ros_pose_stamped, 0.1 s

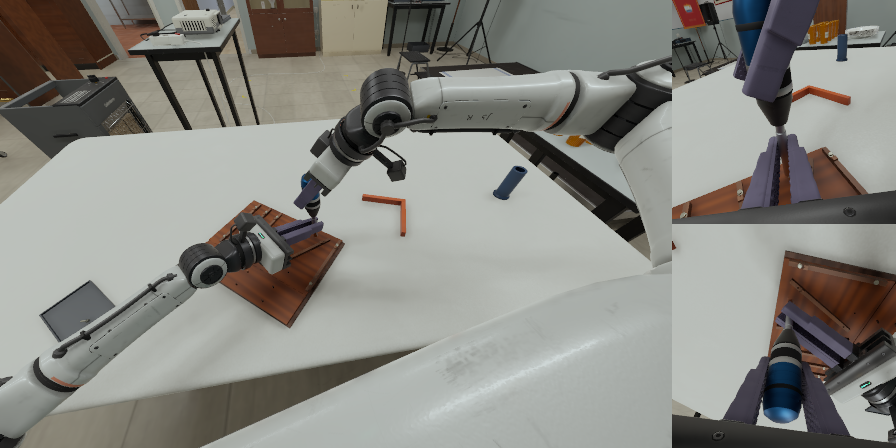R 504 -89 160, 40 38 -83, -69 72 -1, 37. L 497 -101 64, 37 -86 -35, -92 -39 -1, 11. Base. Head -20 50. Camera 142 -27 496, 60 -22 -77, -34 -94 0
right_pose: {position: {x: 0.5043, y: -0.0888, z: 0.1598}, orientation: {x: -0.357, y: 0.888, z: 0.104, w: 0.269}}
right_gripper: {position: 0.0374}
left_pose: {position: {x: 0.4974, y: -0.1008, z: 0.0644}, orientation: {x: 0.684, y: -0.455, z: 0.479, w: 0.309}}
left_gripper: {position: 0.0108}
base: {forward: 0.0000, left: 0.0000, turn_left: 0.000}
head: {pan: -0.348, tilt: 0.874}

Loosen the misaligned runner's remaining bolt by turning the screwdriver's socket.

right_pose: {position: {x: 0.5027, y: -0.0881, z: 0.1598}, orientation: {x: -0.390, y: 0.875, z: 0.118, w: 0.262}}
right_gripper: {position: 0.0274}
left_pose: {position: {x: 0.4972, y: -0.1001, z: 0.0644}, orientation: {x: 0.694, y: -0.437, z: 0.487, w: 0.301}}
left_gripper: {position: 0.0004}
base: {forward: 0.0000, left: 0.0001, turn_left: 0.000}
